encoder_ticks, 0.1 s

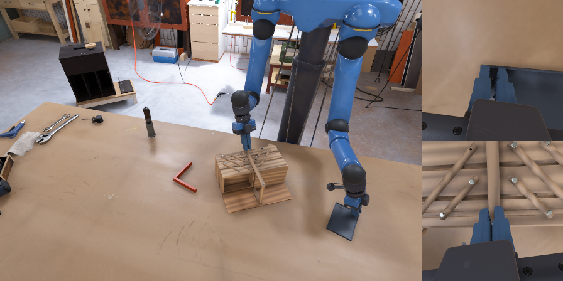R joints -16 23 105 18 -107 -33, 563 -7 156, 24 37 -90, 84 -54 0, 6. L joints 24 26 77 -21 -101 55, 518 497 26, -12 34 -93, 98 -9 -16, 10. Torso joints 604. Base. Camera 1336 359 948, -60 -44 -67, -58 81 -1
1862,2309,3247,2248,828,1675,6,2320,2343,2926,1807,896,2676,10,604,0,0,2048

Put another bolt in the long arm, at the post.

1862,2307,3245,2248,832,1674,0,2319,2341,2921,1808,905,2674,10,604,0,0,2048
